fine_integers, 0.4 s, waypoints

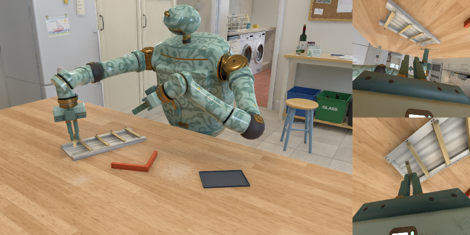R 673 -148 827, -3 8 -100, -79 61 7, 8. L 513 29 924, 21 -80 -56, 97 25 1, 13. Base. Camera 1318 786 1286, -77 -55 -33, -59 81 1
67278,-14764,82745,-13819,28097,1350,830,51339,2861,92422,13937,17844,-7225,1319,0,0,0

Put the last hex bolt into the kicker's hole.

69743,-16894,80861,-18298,25520,167,47,51326,2858,92423,13933,17824,-7249,1318,0,-4,0
